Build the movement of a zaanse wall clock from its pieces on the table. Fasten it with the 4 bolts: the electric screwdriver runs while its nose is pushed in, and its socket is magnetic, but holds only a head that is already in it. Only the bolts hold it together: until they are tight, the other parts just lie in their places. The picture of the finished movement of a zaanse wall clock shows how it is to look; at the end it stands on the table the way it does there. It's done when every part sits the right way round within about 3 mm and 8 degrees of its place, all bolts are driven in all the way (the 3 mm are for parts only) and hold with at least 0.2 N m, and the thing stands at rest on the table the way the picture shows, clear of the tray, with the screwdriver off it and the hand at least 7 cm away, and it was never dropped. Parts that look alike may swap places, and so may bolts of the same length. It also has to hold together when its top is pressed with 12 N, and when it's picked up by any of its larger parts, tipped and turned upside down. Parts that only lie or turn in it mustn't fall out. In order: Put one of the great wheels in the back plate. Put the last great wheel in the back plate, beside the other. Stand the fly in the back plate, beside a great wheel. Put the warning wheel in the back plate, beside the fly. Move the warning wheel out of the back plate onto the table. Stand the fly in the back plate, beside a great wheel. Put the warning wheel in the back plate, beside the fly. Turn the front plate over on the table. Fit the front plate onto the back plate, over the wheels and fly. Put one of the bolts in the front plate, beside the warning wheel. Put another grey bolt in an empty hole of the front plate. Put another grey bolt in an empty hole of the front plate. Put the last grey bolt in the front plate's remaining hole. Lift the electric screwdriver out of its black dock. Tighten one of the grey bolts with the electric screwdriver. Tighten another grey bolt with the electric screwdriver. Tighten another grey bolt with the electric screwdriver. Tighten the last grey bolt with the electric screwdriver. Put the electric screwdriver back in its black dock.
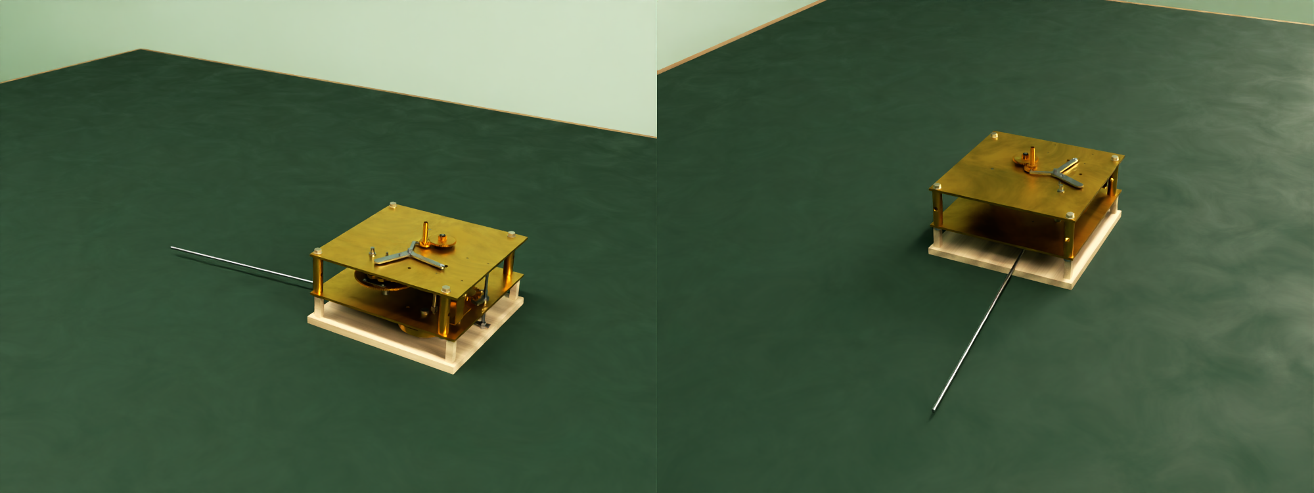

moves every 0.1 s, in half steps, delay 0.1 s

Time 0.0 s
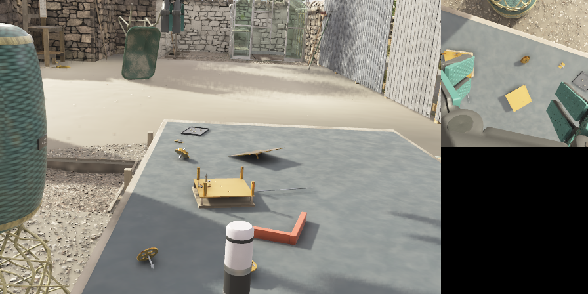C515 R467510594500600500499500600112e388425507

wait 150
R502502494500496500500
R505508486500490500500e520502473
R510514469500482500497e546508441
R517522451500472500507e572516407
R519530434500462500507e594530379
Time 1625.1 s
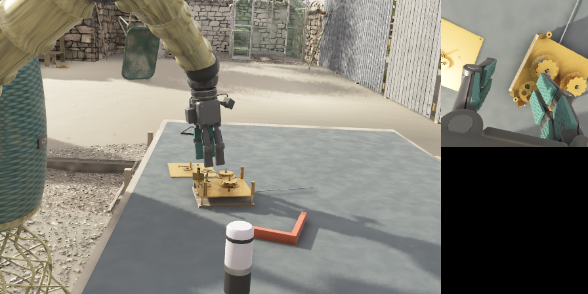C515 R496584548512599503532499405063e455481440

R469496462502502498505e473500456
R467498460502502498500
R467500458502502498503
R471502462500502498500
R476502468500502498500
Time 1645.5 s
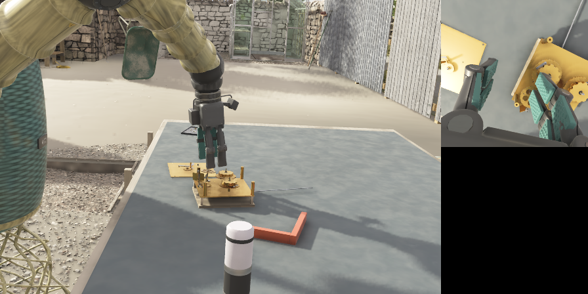C515 R498585549510599508531505405060e456484439

hold
hold
hold
hold
hold
hold
hold
hold
hold
hold
hold
hold
R500502500
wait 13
R500502500
R500504498500502500500
R504504498500514500500e500498502
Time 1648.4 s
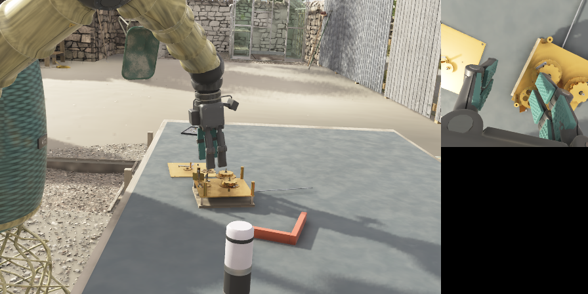C515 R498585549510599508531505405061e456484439

R508502497500528500500
R512502497500536500500
R512500497500536498500e497486514
R512500495500536498500
R510500493500534500500
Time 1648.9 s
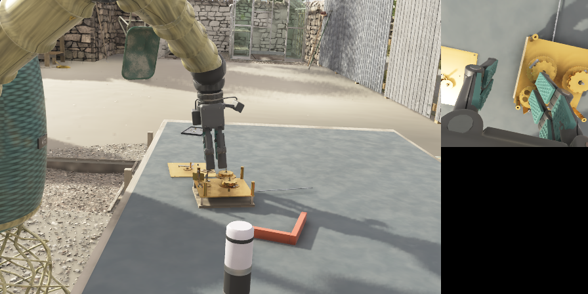C515 R500585548512599505506504400060e456481442

R502500498500508500500
R494502504500480500500
R488502505500466500500
R488500505502462500500e505522480
R488500505502462500500
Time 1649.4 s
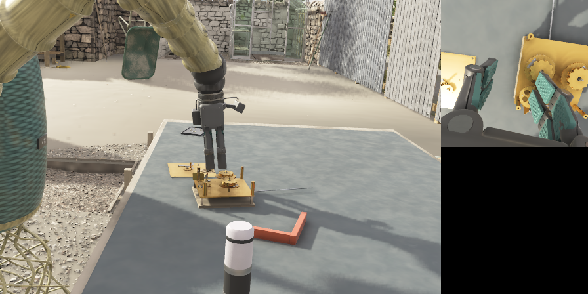C515 R500585548512599504507504400060e456480442

R488502503500468500500
R496502500500492500500
R506500500500520500500e500496504
R512500497500534500500
R512502495500536500500
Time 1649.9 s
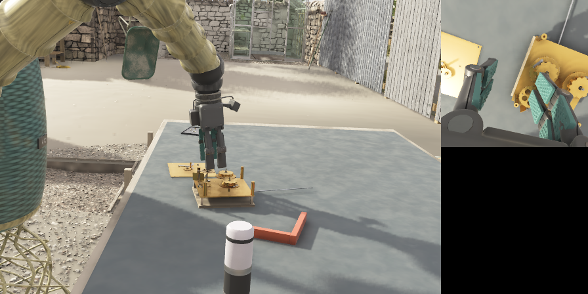C515 R499585549511599506520504402060e456483440

R512502495500536500500
R510502495500532500500
R504500498500508498500
R494500502502480498500e503514486
R488500505502466500500
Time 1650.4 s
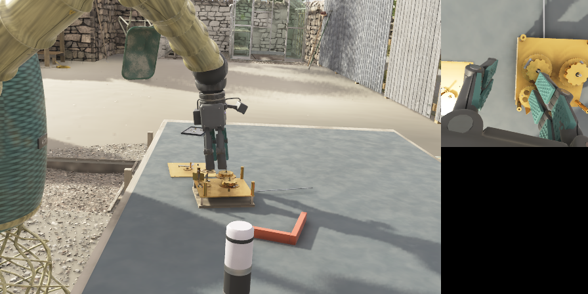C515 R501585547512599503494504400060e455479443

R488502505500464500500
R486502507500464500500
R486502505500466500500
R492502501500478500500e503516486
hold
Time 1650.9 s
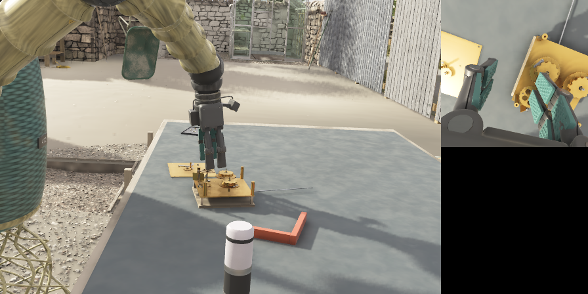C515 R498585549511599507527504404060e456483439

hold
hold
hold
hold
hold
hold
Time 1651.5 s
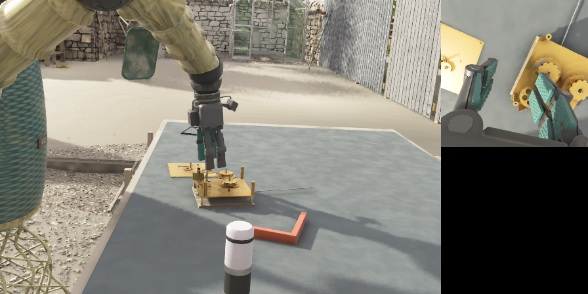C515 R498585549510599507530504405061e456484438

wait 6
R500500500502500500500
R500500498502500498500
R500500498502500498500
hold
hold
hold
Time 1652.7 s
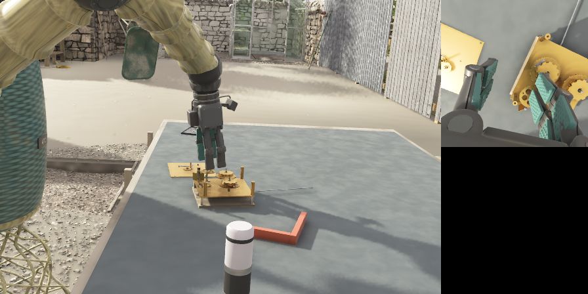C515 R498585548511599508530505405061e456484437

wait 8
R500498500
R500492500
R500492500
hold
hold
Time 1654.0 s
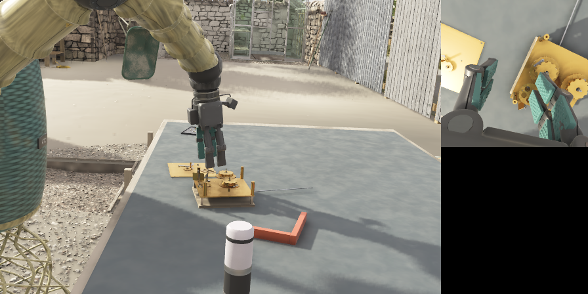C515 R498584548511599508530505405060e455484437

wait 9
R500498500
R498496498
R491496493500500500503
R485496483500500498500
R480498473498500496505
R472500468
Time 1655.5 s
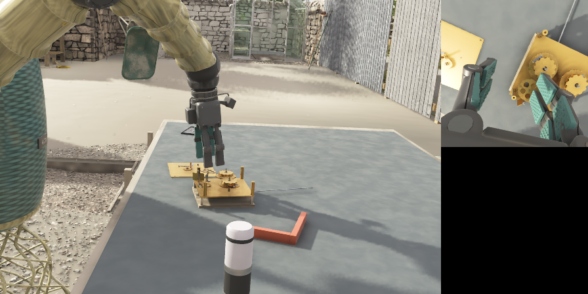C515 R496583546512599508530504405064e454483435

R467502464498500498504
R467502460498500496500e471496464
R467502462498500496504
R470500468496500498500
R476500476496500498500
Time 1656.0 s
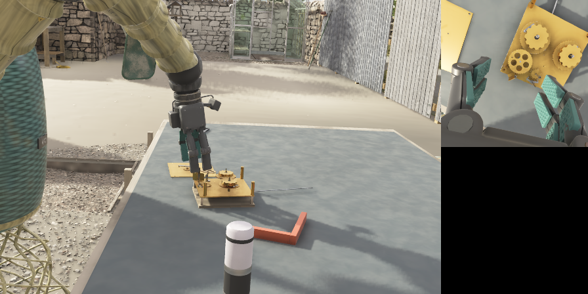C515 R488584536516599507530502405079e446481426

R485502483
R491502489e495506488
R498500496
R500500500500500500504
hold
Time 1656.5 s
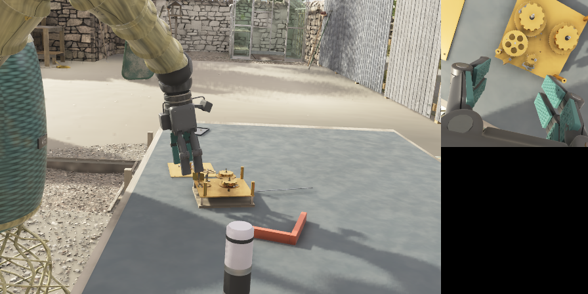C515 R484584532516599505530500405079e443481422

R500500502500500500497
hold
hold
hold
hold
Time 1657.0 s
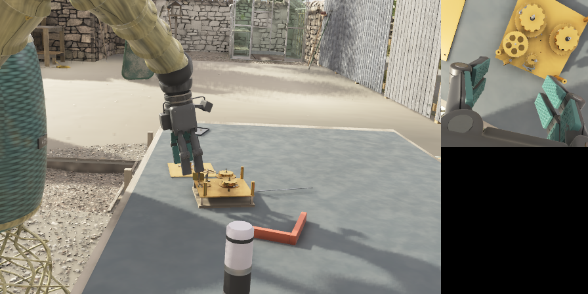C515 R484584532516598505530500405080e443481422

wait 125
R500498500500500500497
R504498502500500498507
R511498507498500498490
R521498515
R532498520496502498487
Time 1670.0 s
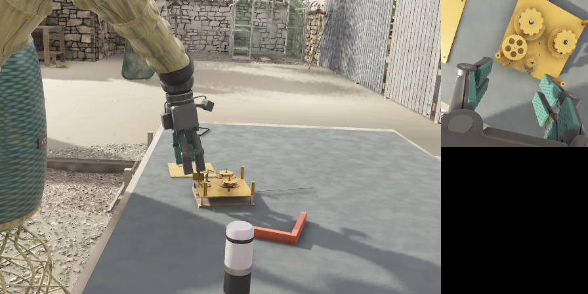C515 R486584533517598504530499405069e444480424

R542498523496502496500
R546496527496502496493e527498540
R542500523496502496500
R535504519496500496500
R525506514496500498496
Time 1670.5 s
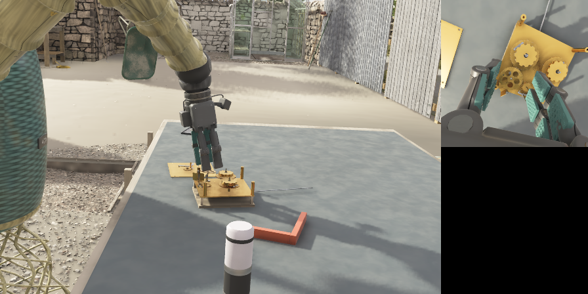C515 R497584539520598500529494404051e450479433

R515510511498500498495
R508512505
R502510502
R500508500
hold
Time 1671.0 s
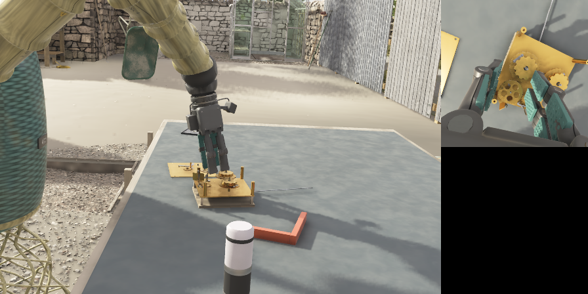C515 R500586541520598499529493404046e453479438

hold
hold
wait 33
R500500502498500502500
hold
hold
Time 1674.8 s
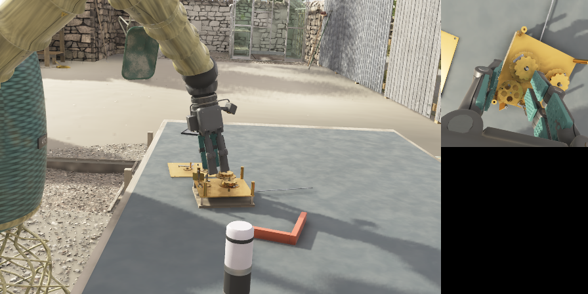C515 R500587541520598498529492405046e453479439

R500498500
hold
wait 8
R498500500500500500496
hold
hold
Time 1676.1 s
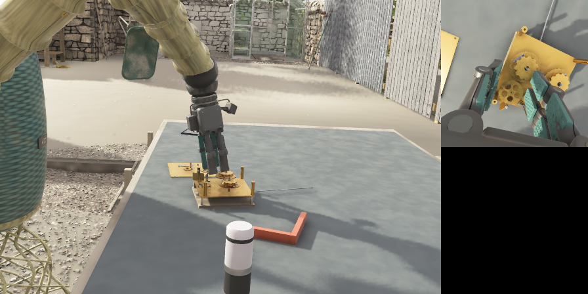C515 R500587541520598498529492405042e453479439

hold
R500500500500500500497
hold
hold
hold
R500498502500500500497
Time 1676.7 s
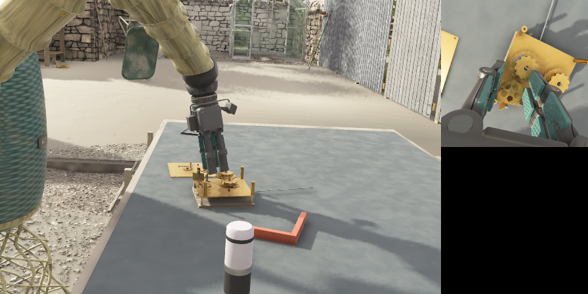C515 R500587541520598498529492405039e453479439

hold
R500500500500500500496
hold
hold
hold
hold
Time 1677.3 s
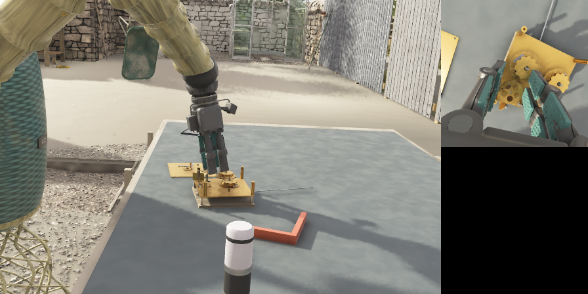C515 R500587541520598498529493405038e453479439

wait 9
R500500500502498500500
R498500498506498502500
R498500498506496502500e496518474
R498500498506494502500
R498500498506496502500
R498500498506498502500
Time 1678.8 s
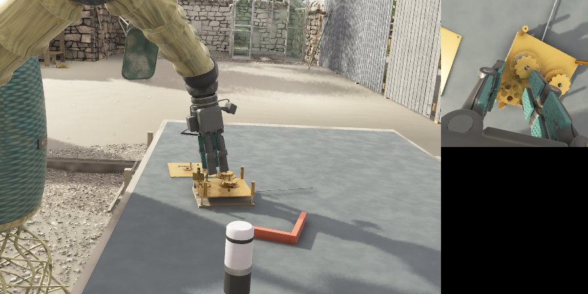C515 R500587540519598503532497405038e453483434

hold
R500500500502498500500
hold
R500500500500500500500
hold
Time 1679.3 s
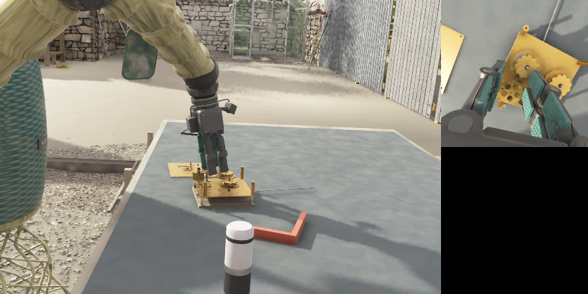C515 R500587540518598507533500406038e452484432

hold
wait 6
R500500500500500500490
hold
hold
hold
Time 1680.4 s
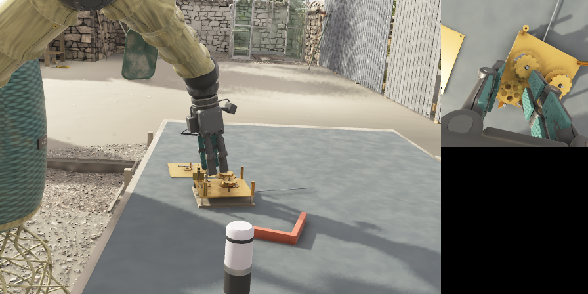C515 R500587540518598507533500406038e452484432

hold
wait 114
R500502500500500498500
R500504498500512496500
R502506496500528496500
R502506496500536498500
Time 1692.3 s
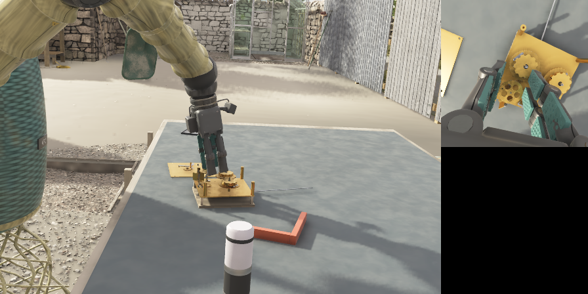C515 R500587540520598506527500404038e452483432

R502506496500536498500e501484520
R500506496500536496500
R500506496500536496500
R500506498502512498500
R500506502504482498500e501516480
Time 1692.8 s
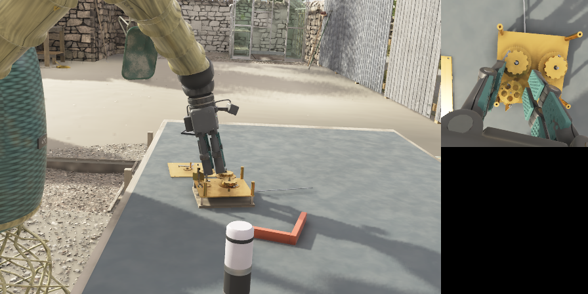C515 R499586538523597499496500400038e451477437

R500506504504468498500
R500506504504464498500
R500506506502464496500
R498506506500466496500e503522480
R500506502500488496500
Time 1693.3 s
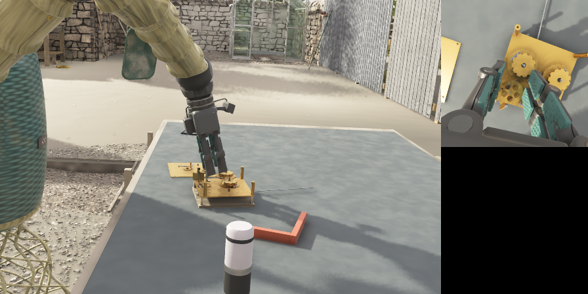C515 R499586539524597508526502403038e450481432

R500506498500518498500
R502506498498532498500
R502506498496536496500
R502506496500538496500e502480528
R500506496502536496500
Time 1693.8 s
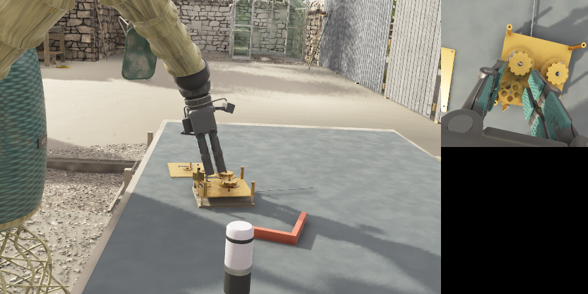C515 R499586539528596501503500400038e450477436

R500506498502512498500
R500506502502482498500
R500506504502466498500e500524470
R500506506502464500500
R502506506500464504500
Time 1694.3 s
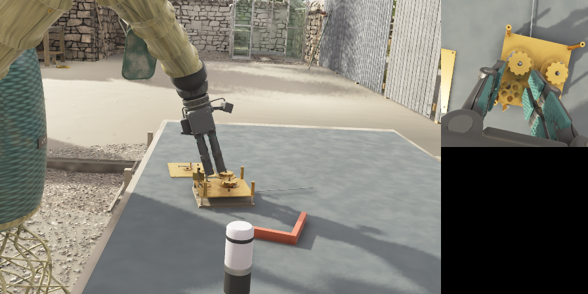C515 R499586539529596505513501401038e449478434

R500506506500466502500
R500506504498488502500
R502506500496518502500e507494518
R502506498496532502500
R502506496498536502500
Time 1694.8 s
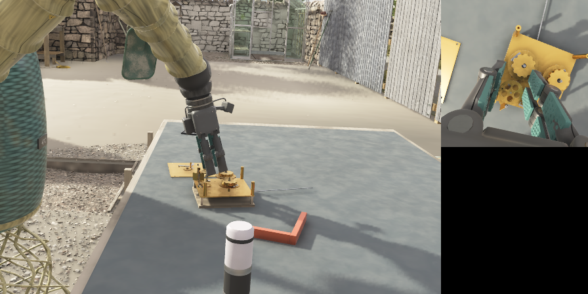C515 R499586539525597505520500402038e450481432

R500506496500538502500
R500506496502536502500
R500506498502512502500e504506496
R500506502504482502500
R500506504504468504500
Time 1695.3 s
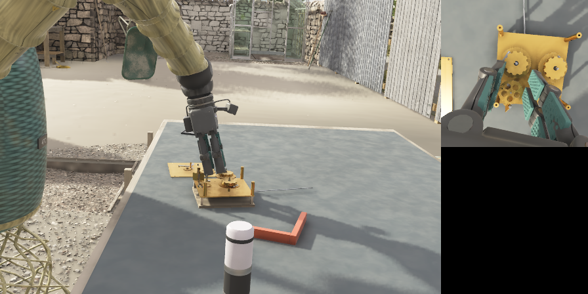C515 R500586538524597501499501400038e450477437

R498506504502464504500
R498506506498462502500
R498506506498464502500e509522487
R498506504498488502500
R500506498498518500500
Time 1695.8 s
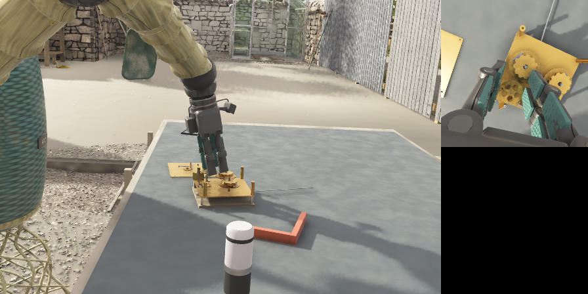C515 R500587540520598508529501404038e451483431

R500506496498534498500
R500506496498538498500e502482524
R500506496500536498500
R500506496502534498500
R500506498502512498500
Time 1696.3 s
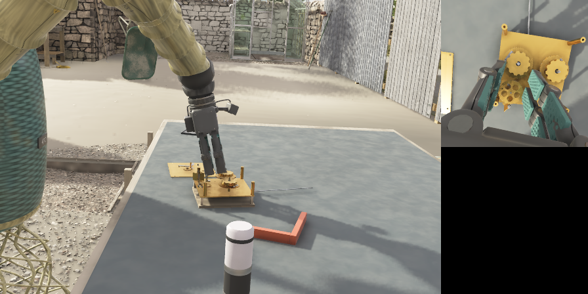C515 R500586539523597500500500400038e451478436

R500506502502484498500
R500506504502468498500e500524474
R500506504502464498500
R500506506502464498500
R498506506500464498500
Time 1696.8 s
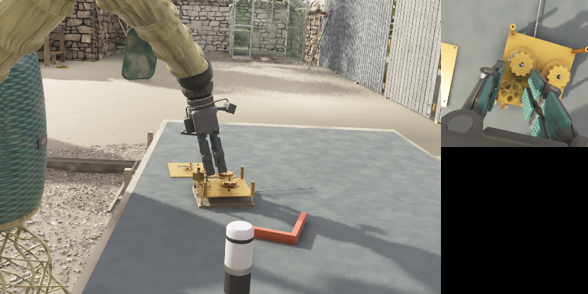C515 R500586539524597507522502403038e450481431

R498506502498488498500
R500506498498518498500e503492514
R500506498498532498500
R502506496500536498500
R502506496500538498500
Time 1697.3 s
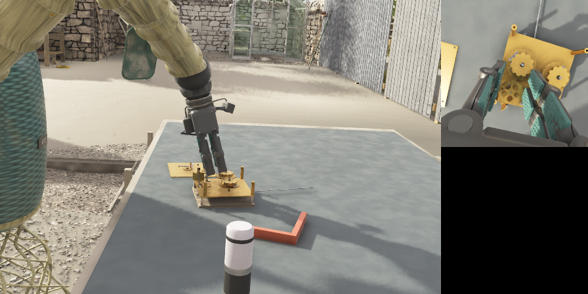C515 R499586539526597504514500401038e450480433

R500506496502536498500e501486520
R500506498502512498500
R500506502502482498500
R500506504502468498500
R500506506500464498500e502522476
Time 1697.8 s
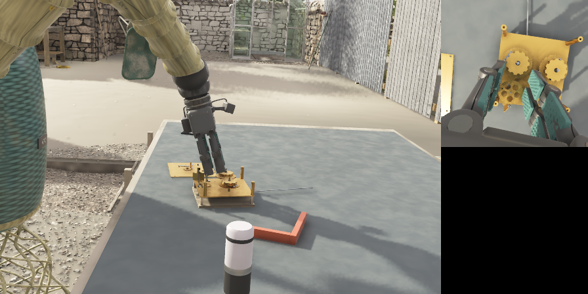C515 R499586539528596503506501400038e450477435

R500506506498464498500
R500506506500464498500
R500506504502476498500
R500506502502490498500
hold
